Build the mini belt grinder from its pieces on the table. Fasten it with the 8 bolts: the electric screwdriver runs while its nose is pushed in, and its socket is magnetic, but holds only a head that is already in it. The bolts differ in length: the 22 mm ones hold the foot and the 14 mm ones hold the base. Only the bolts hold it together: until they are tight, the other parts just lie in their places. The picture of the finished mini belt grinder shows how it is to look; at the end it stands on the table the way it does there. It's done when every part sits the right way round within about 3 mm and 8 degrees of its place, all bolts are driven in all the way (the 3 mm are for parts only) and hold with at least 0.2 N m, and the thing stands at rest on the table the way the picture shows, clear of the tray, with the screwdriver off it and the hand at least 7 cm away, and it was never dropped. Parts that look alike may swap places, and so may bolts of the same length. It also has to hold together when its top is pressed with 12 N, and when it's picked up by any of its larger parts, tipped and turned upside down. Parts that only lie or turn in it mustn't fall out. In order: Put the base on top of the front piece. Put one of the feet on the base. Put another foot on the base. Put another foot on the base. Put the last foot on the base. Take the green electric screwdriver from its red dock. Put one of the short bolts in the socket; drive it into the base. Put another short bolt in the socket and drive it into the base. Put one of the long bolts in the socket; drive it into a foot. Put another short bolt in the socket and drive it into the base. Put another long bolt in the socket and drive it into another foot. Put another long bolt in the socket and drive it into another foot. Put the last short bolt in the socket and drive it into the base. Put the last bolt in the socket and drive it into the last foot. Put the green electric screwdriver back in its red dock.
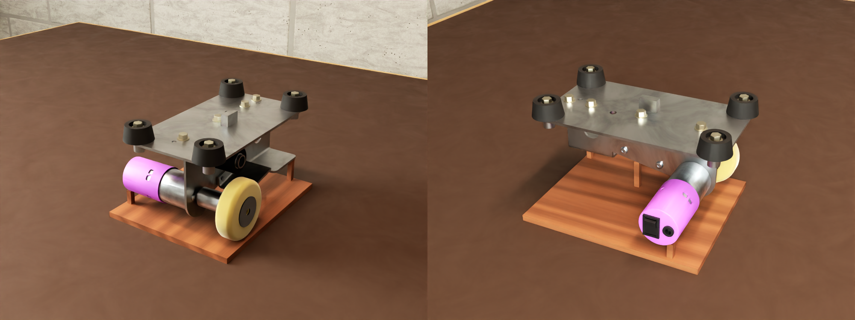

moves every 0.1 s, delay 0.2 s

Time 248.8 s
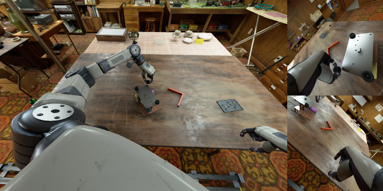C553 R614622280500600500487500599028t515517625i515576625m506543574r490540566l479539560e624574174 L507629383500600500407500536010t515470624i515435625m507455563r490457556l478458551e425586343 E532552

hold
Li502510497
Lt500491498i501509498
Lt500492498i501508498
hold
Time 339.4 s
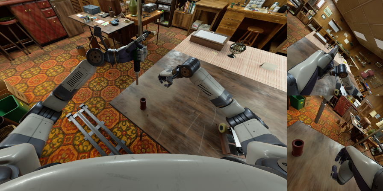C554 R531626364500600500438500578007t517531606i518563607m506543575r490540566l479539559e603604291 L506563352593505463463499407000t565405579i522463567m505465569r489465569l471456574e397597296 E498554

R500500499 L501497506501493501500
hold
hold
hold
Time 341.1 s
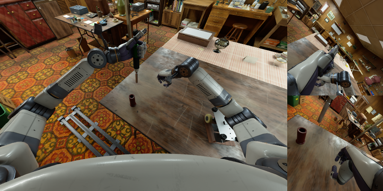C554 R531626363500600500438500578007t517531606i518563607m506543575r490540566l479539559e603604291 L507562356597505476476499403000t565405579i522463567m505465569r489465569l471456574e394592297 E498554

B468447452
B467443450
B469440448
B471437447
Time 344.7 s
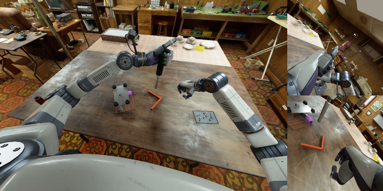C551 R565627349500600500462500592007t517531606i518563607m506543575r490540566l479539559e614605260 L540562348586505450450499413000t565405579i522463567m505465569r489465569l471456574e415592324 E515551

hold
hold
hold
hold
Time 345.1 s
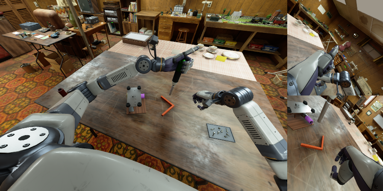C550 R579627339500600500474500597007t517531606i518563607m506543575r490540566l479539559e617605244 L554563342579505439439499420000t565405579i522463567m505465569r489465569l471456574e427593334 E522549

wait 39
R501500499
R508502496500502500500
R516505491500504500500
R526509486500506500500
R533511482500507500500
R539512480500509500500
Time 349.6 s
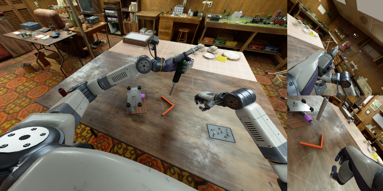C550 R582628338500600500477500597007t517531606i518563607m506543575r490540566l479539559e618605241 L554563342579505439439499420000t565405579i522463567m505465569r489465569l471456574e427593334 E522549

R541513479500510500500
R542513478500510500500
R541514477500510500500
R541513477500510500500
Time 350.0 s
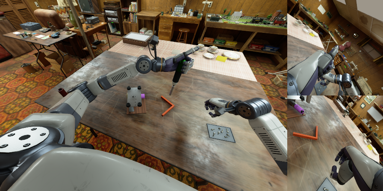C550 R597633330500600500488500599007t517531606i518563607m506543575r490540566l479539559e622603229 L554563342579505439439499420000t565405579i522463567m505465569r489465569l471456574e427593334 E522549

R542512478500510500500
R541512479500510499500
R540513479500509499500
R535512480500508500500
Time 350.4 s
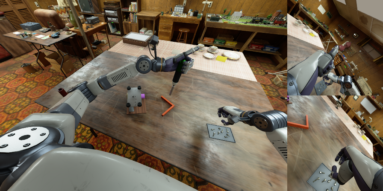C550 R614638321500600500502500600007t517531606i518563607m506543575r490540566l479539559e626599215 L554563342579505439439499420000t565405579i522463567m505465569r489465569l471456574e427593334 E522549

R532510483500508500500
R526508486500507500500
R522507488500505500500
R517505490500504500500
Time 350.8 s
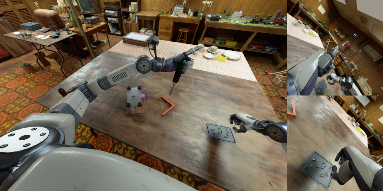C550 R629643313500600500515500599007t517531606i518563607m506543575r490540566l479539559e627594206 L554563342579505439439499420000t565405579i522463567m505465569r489465569l471456574e427593334 E522549

R513504492500503499500
R508502496500502499500
hold
hold
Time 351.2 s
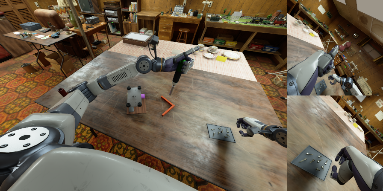C550 R637645309500600500521500598007t517531606i518563607m506543575r490540566l479539559e628592202 L554563342579505439439499420000t565405579i522463567m505465569r489465569l471456574e427593334 E522549

hold
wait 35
Rt500498500i500503500
R499500500500497500500t500497500
R498500501500494500500
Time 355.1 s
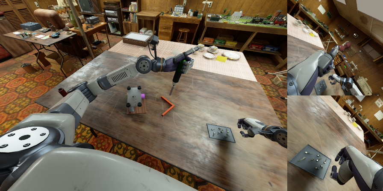C550 R637646309501600500522500598007t517531606i518563607m506543575r490540566l479539559e628592202 L554563342579505439439499420000t565405579i522463567m505465569r489465569l471456574e427593334 E522549

R498500503500490500500
R497500504500486500500
R496500506500483500500
R495501506500482500500
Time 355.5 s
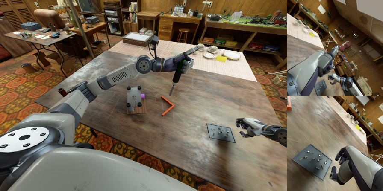C550 R637646309501600500511500599011t517528606i518566607m506543575r490540566l479539559e628592203 L554563342579505439439499420000t565405579i522463567m505465569r489465569l471456574e427593334 E522549

R495501506500481500500
R496502506500481500500
R495502506500481501500
R495502506500481501500
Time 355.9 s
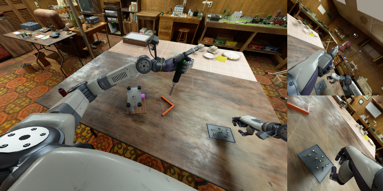C550 R635646312501600500485500599011t517528606i518566607m506543575r490540566l479539559e629592207 L554563342579505439439499420000t565405579i522463567m505465569r489465569l471456574e427593334 E522549

R495501506500481500500
R496501505500481500500
R495502505500480500500
R495504505500481500500
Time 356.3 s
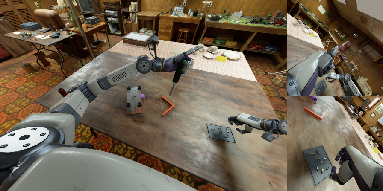C550 R633647314500600500459500591011t517528606i518566607m506543575r490540566l479539559e628595213 L554563342579505439439499420000t565405579i522463567m505465569r489465569l471456574e427593334 E522549

R495507506500481500500
R495508506500481500500
R496510506500481500500
R496510506500481500500
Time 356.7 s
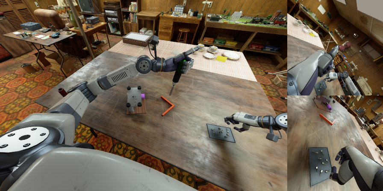C550 R631649316500600500436500577011t517528606i518566607m506543575r490540566l479539559e627598221 L554563342579505439439499420000t565405579i522463567m505465569r489465569l471456574e427593334 E522549

R496510506500481500500
R495509506500481500500
R495509506500481500500
R496509506500482499500
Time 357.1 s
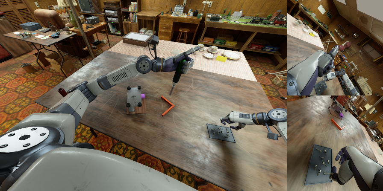C550 R629653319500600500417500556011t517528606i518566607m506543575r490540566l479539559e624600231 L554563342579505439439499420000t565405579i522463567m505465569r489465569l471456574e427593334 E522549

R496508505500484499500
R496507505500485500500
R497506504499487500500
R497505504499489500500
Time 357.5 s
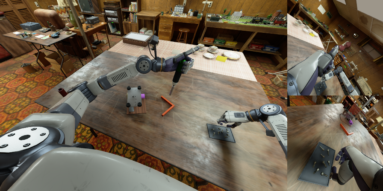C550 R627657321500600500406500534011t517528606i518566607m506543575r490540566l479539559e621600241 L554563342579505439439499420000t565405579i522463567m505465569r489465569l471456574e427593334 E522549

R498504503500492500500
R499503502500494500500
R499501501500496500500
hold
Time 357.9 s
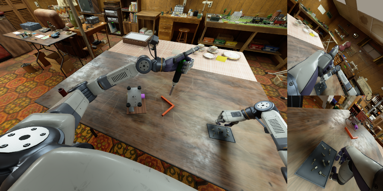C550 R626659322500600500402500520011t517528606i518566607m506543575r490540566l479539559e619599249 L554563342579505439439499420000t565405579i522463567m505465569r489465569l471456574e427593334 E522549

R500500499
hold
hold
hold
R500500500
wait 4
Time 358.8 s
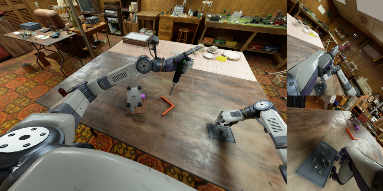C550 R626659323500600500402500518011t517528606i518566607m506543575r490540566l479539559e618599250 L554563342579505439439499420000t565405579i522463567m505465569r489465569l471456574e427593334 E522549

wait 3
R500502499
R500504497500501499500
R500505496
R500505496
R499505497501501500500
R499506497
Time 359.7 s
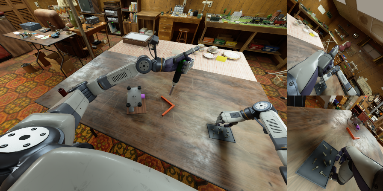C550 R626661322501600500402501519011t517528606i518566607m506543575r490540566l479539559e619599249 L554563342579505439439499420000t565405579i522463567m505465569r489465569l471456574e427593334 E522549

R500506497
R500505498
R500505499
R500506499
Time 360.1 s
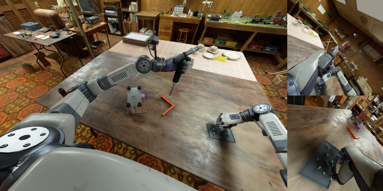C550 R626663321501600501402501520011t517528606i518566607m506543575r490540566l479539559e619601247 L554563342579505439439499420000t565405579i522463567m505465569r489465569l471456574e427593334 E522549

R500505499
R500503500
R500502500
R500502500
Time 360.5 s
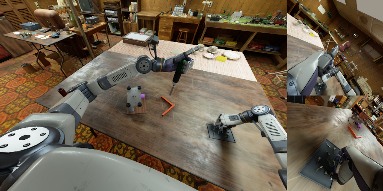C550 R626665320501600501402501520011t517528606i518566607m506543575r490540566l479539559e618601248 L554563342579505439439499420000t565405579i522463567m505465569r489465569l471456574e427593334 E522549

R500503500
R500503500
R500502500
R500500500
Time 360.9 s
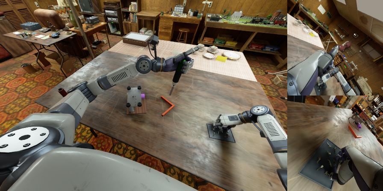C550 R626666320501600501402501520011t517528606i518566607m506543575r490540566l479539559e618601248 L554563342579505439439499420000t565405579i522463567m505465569r489465569l471456574e427593334 E522549

Ri499501501
hold
hold
hold
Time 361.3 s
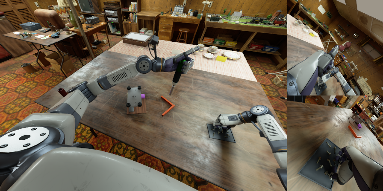C550 R626666321501600501402501520011t517528606i518565607m506543575r490540566l479539559e618601248 L554563342579505439439499420000t565405579i522463567m505465569r489465569l471456574e427593334 E522549

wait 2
R500501499
R499502499499500500500
R499503499t500505500i500495500
hold
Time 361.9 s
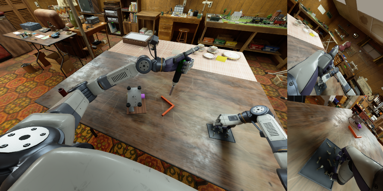C550 R626666320501600501402501520011t517528606i517566608m506543575r490540566l479539559e618601248 L554563342579505439439499420000t565405579i522463567m505465569r489465569l471456574e427593334 E522549

hold
Ri500497500
Rt500501500
Rt500498500i500499500
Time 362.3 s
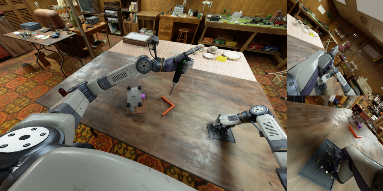C550 R626666320501600500402501520005t517533606i518562607m506543575r490540566l479539559e618601249 L554563342579505439439499420000t565405579i522463567m505465569r489465569l471456574e427593334 E522549

Rt501501499i501497499m500500498r500501499l500500499
Rt501504498i501494498m500500497r500500497l500500497
Rm500500497l501500497
Rt500504498i500495499m500500497r500500497
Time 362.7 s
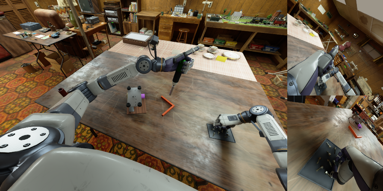C550 R626667320501600500402501520003t518533606i519560606m506543574r490540565l479539559e617601249 L554563342579505439439499420000t565405579i522463567m505465569r489465569l471456574e427593334 E522549

Rt500503499i500497500m500500497r500500497l501501498
Rm500500497l500500498
Rt500503500i500497500m500500497r500500497l500500498
Rm500500497r500500497l500500498
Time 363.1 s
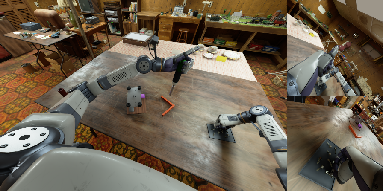C550 R626667320501600500402501520000t518538604i519554605m506543569r490540561l479540555e617602249 L554563342579505439439499420000t565405579i522463567m505465569r489465569l471456574e427593334 E522549

R500500500t500504499i500496500m500500497l500501498
R501499500m500500497r500501498l500501498
R501497500t501505498i501496499r500501498l500501498
R501494500i501495498m500501498
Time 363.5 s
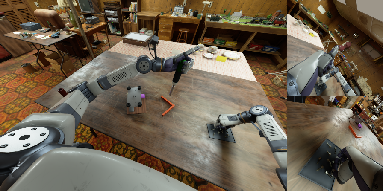C550 R626667320501600500402501520000t518538605i519554606m506543566r490540558l479540553e617602249 L554563342579505439439499420000t565405579i522463567m505465569r489465569l471456574e427593334 E522549

R500491501t500506497r500501499l500501499
R500488501
R500489500t500506498m500501499r499502499
R500494500i501494497
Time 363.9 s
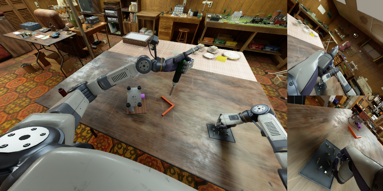C550 R626664320501600500402501520000t518538605i519553607m506544564r490541557l479542551e618601248 L554563342579505439439499420000t565405579i522463567m505465569r489465569l471456574e427593334 E522549

R500498500
Ri501494496
Lr500498494
hold
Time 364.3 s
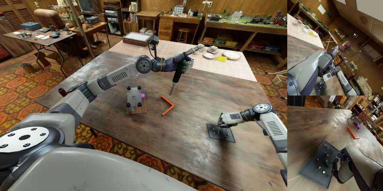C550 R626662320501600500402501520000t518539606i519553608m506545563r490543556l478542551e619600247 L554563342579505439439499420000t565405579i522463567m505465569r489465569l471456574e427593334 E522549

hold
Ri502493495
R497497501498503501500t502512493i503488491m500500501r500500501l500499501 L495497502500500499500
R493494503497506502500t503519487i504482485 L489493504499500497500
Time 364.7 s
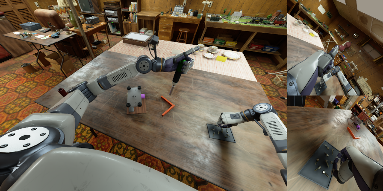C550 R626662320501600500402501520000t518539606i519553608m506545563r490543556l478542551e619600247 L554563342579505439439499420000t565405579i522463566m505465569r489466569l471457574e427593334 E522549

R489489504495510502500t503520486i504481484 L495495501
R487486504493513502500t503520486i504480484r500501499l500501500 L507500496
R485484505492515503500t503520487m500500499l500501499 L514503493l500501498
R484484507491515504500i505480484 L513503494
